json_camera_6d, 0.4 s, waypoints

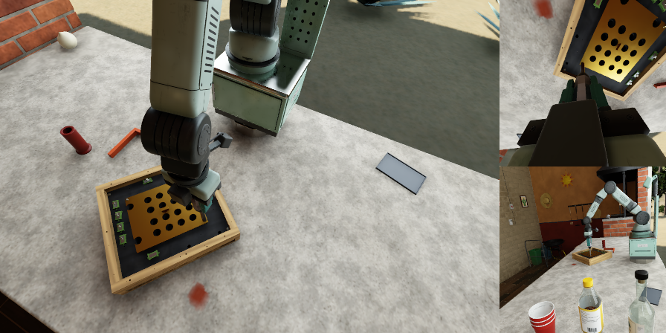R -112 76 496, -7 54 84, -88 -42 20, 29. Camera 644, 6 -54 -84
{"arm": {"position": [-0.112, 0.076, 0.496], "rotation": [-0.467, 0.724, -0.508, -0.882, -0.425, 0.205], "gripper": 0.029}}

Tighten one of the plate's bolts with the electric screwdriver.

{"arm": {"position": [-0.110, 0.077, 0.495], "rotation": [-0.467, 0.723, -0.509, -0.882, -0.424, 0.207], "gripper": 0.000}}
